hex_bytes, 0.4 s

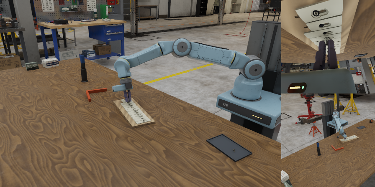R -63 511 1087, 16 91 -38, 91 1 41, 6. Base. Camera 551, 0 40 92, 100 0 0

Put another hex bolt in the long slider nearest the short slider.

81881683A800800800F33800800800
